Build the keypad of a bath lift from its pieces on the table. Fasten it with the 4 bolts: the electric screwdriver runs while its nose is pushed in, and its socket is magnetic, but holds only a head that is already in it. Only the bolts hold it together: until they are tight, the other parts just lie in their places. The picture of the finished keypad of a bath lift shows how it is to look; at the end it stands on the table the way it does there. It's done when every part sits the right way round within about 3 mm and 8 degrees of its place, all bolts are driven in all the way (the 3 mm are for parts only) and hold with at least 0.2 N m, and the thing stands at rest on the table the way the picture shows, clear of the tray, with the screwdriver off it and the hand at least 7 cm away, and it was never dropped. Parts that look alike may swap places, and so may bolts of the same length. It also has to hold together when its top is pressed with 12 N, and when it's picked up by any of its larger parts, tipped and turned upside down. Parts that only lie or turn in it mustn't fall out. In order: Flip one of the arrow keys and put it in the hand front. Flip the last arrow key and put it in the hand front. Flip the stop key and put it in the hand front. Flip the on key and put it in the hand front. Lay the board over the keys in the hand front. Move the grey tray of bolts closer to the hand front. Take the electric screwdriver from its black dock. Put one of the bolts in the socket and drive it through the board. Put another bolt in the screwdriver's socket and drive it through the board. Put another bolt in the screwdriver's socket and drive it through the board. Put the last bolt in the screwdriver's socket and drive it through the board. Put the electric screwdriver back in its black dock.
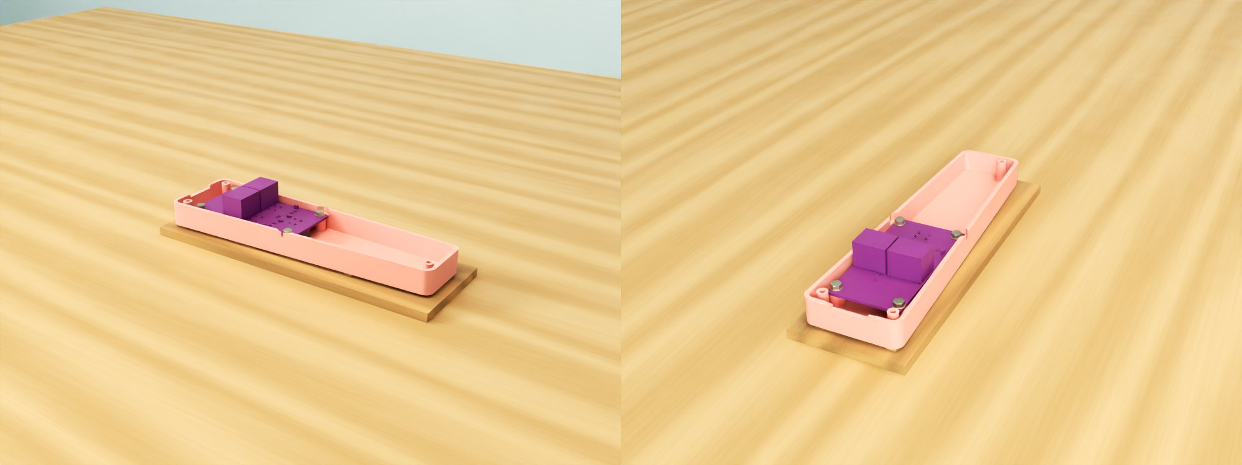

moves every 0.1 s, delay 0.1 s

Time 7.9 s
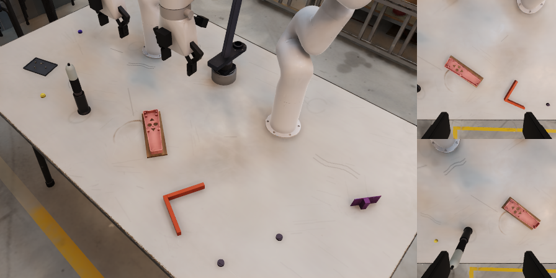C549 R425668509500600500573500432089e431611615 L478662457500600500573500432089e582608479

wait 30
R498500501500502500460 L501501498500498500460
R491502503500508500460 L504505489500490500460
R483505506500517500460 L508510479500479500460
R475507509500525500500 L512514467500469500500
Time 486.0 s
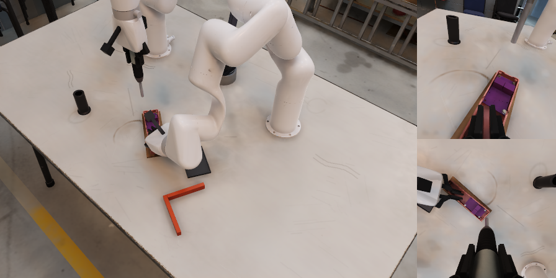C549 R439682491501600500421501561030e459608596 L452735463453548574576479562007e523622464

R458491500 L522486493504484466500
R457492501 L522494494504481464500
R457494500500500501500 L522500495503479463500
R458497500 L522501495501478464500
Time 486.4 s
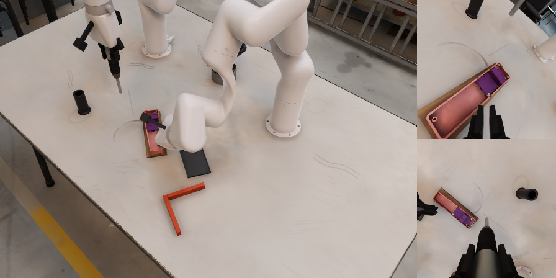C549 R421679492501600500421501561030e455607593 L461730460463564567541446574007e536614469

R459497500 L522501493499476465500
R462498501 L522502494498475466500
R467498501 L523503494497473467500
R472500500 L523504494496472468500
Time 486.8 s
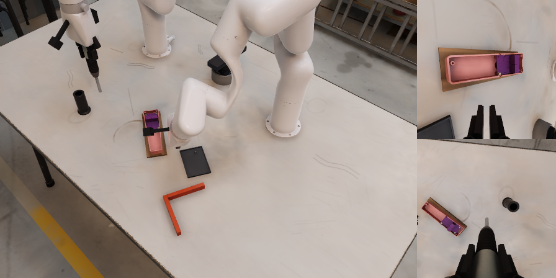C549 R404679492500600500421500561030e450607589 L471731457477580555483441579007e544610472

R478500499 L522504495494471470500
R484500500 L522504495493471471500
R491499500 L523505495491470472500
L523506494490470474500
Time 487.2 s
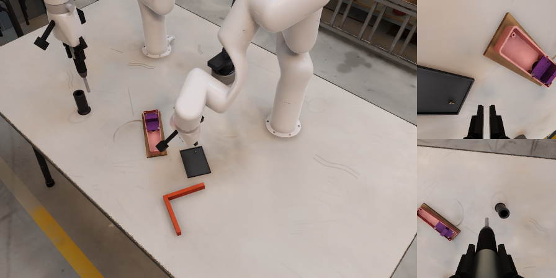C549 R395679492500600500421500561030e445607586 L482733454496592540426471560007e552608474

L519506495490473478500
L516508496491477482500
L510513498493485489500
L504517500497494495500
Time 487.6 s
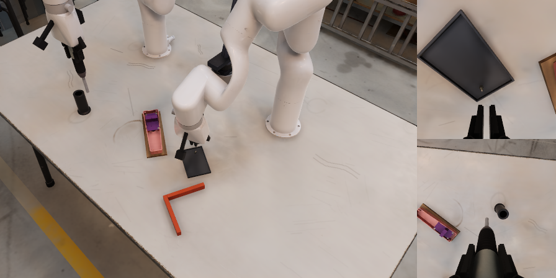C549 R395679492500600500421500561030e445607586 L488735452508595529406497535007e553608474

L501512501499498498500
L500504500
L500500499
hold
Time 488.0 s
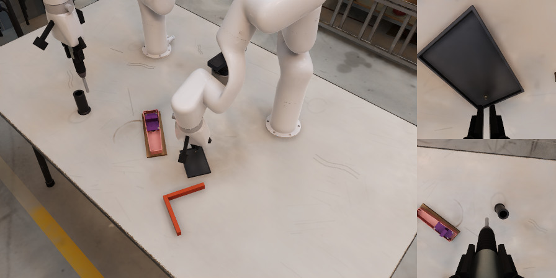C549 R396679492500600500421500561030e445607586 L488740452509596528405500532007e549609475

hold
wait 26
L500501500
L500503500
L501506501
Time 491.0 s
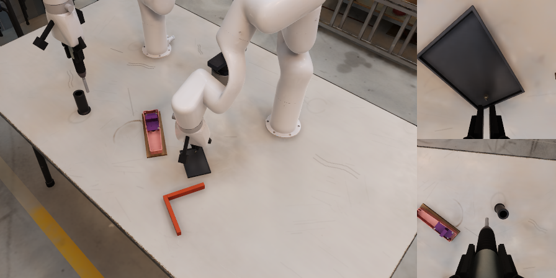C549 R395679492500600500421500561030e445607586 L488740452509596528405500532007e549609475

L501507501
L501507500
L500506499
L499504499
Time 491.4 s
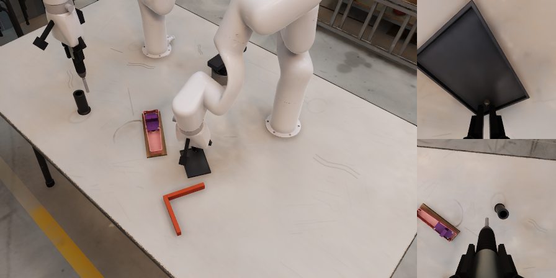C549 R395679492500600500421500561030e445607586 L489743452509596528405500532007e547609475

L499502500
L500502500
hold
L500502500500500500495
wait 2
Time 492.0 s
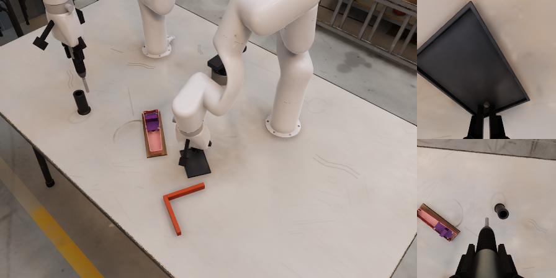C549 R395679492500600500421500561030e445607586 L488743452509596528405500532007e546610475

hold
hold
hold
hold
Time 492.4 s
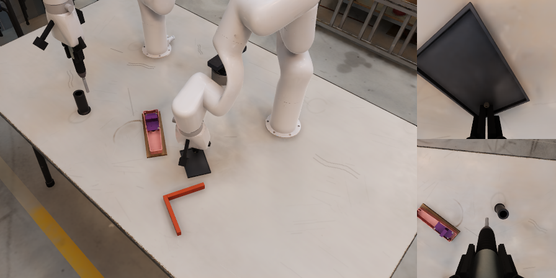C549 R395679492500600500421500561030e445607586 L488743452509596528405500532002e546610475

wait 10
R501499500
R508498496500503500500 L501493500500501501500
R517497490500507500500 L501481499501503502500
R528493484500512501500 L500475495504512509500
R534491481500515501500 L500480491508523516500
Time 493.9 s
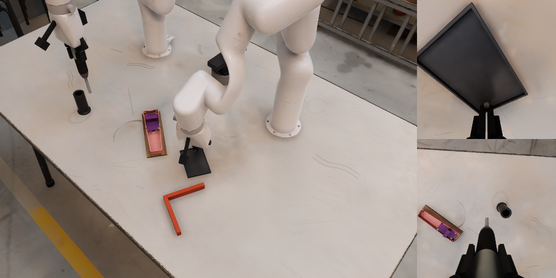C549 R400678489500600500426500567030e445607586 L488738452507596528407496536002e553608474

R540491479500516500500 L500488488509529521500
R541493479501517500500 L499492488508531524500
R540494478500518500500 L499494488506530525500
R541496477499517500500 L500495489505530526500
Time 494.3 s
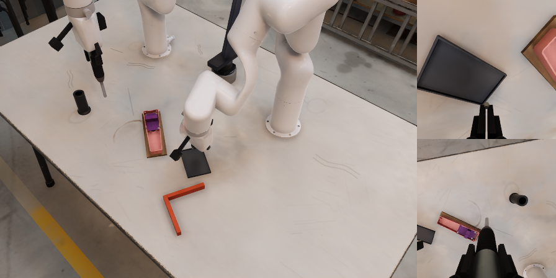C549 R414675482499600500442499581030e445607584 L488733448494592538430469564002e555608473

R541498478500517500500 L499495488504530528500
R542497478500517500500 L500495488503529529500
R541498478500518500500 L500495488501528529500
R542500478499518501500 L500496489499527530500
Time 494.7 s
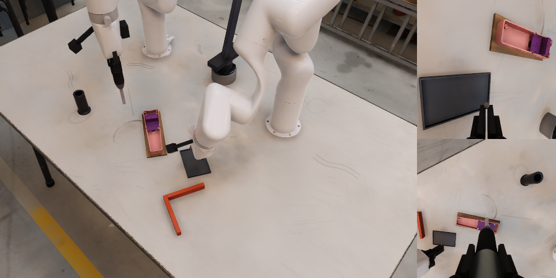C549 R432674472499600500464499593030e442608578 L488731443478584550480446582002e554608471

R541502479499518501500 L500495489498526531500e484504493
R542501478499517500500 L500495489497525533500
R540503478500517500500 L499494489496524533500
R540504477500518500500 L500494489495523533500
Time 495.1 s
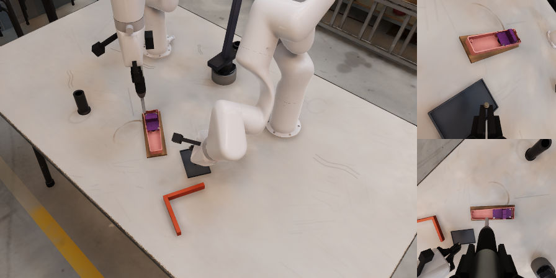C549 R451675461498600500492500600030e438612565 L488729438461570560541455579002e546611467

R540506478500517500500e498515468 L497493493494521534500
R538507479499516500500 L494494498493519534500
R533507482499515500500 L487497510495514526500
R530505484499513501500 L482499520497508516500
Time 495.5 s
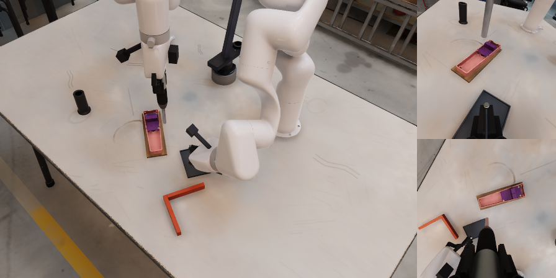C549 R465677453498600501514500599030e437617555 L487726435451556567574487566002e541613462

R523504487499510501500 L481500524498503507500
R517504491500507500500 L485499518
R508501495 L492499510
hold
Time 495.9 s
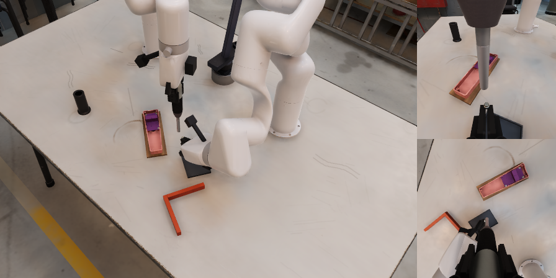C549 R475680448497600501529500596030e441622547 L480726443448551568579500561002e541613463

R501499500499501500500
hold
R500499500500500500500
hold
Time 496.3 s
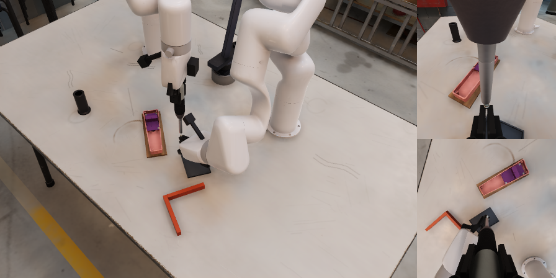C549 R477680447497600500531501595030e441622547 L479726444448551568579500561002e541613464

hold
R500499500
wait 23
R500501500
R499505500 L499500499
R499507500 L499500499500499500500
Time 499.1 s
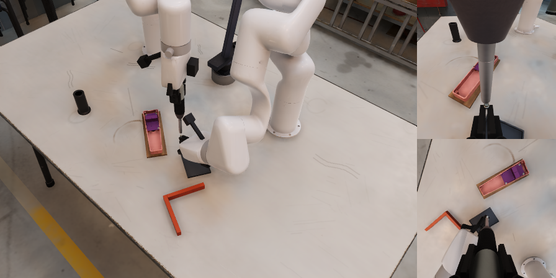C549 R476680447497600500531501595030e441623547 L479726444448551568579500561002e541613464

R499506500
R501503500
R501502500
R500502500
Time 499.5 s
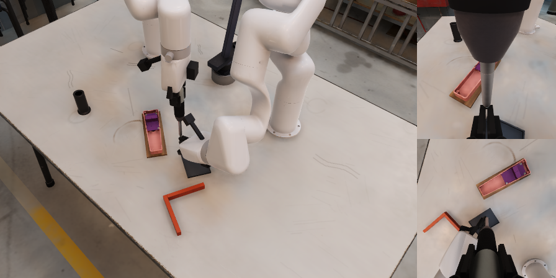C549 R476683447497600500531501595030e441623547 L479726444447551568579500562002e541613464

R500503500
hold
hold
hold
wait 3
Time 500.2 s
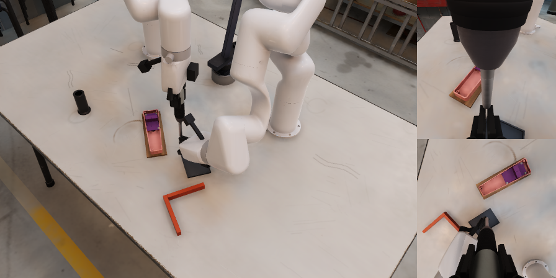C549 R476684447497600500531501595030e441623547 L479726444447551568579500562002e541613464

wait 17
R500500500500499500500
R500500500500496500500
R500500500500491500500
R500500500500484500500
R500500500500478500500
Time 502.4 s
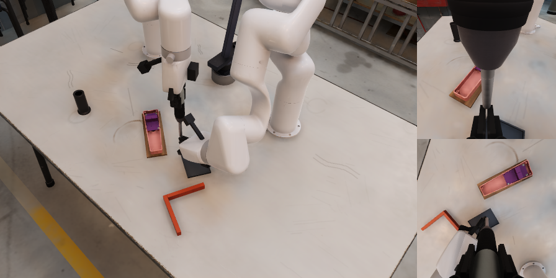C549 R476684447497600500524501597030e441623547 L479726444447551568579500562002e541613464

R500500500500472500500e493501499
R500500500500468500500
R500500500500466500500
R500499500500465500500
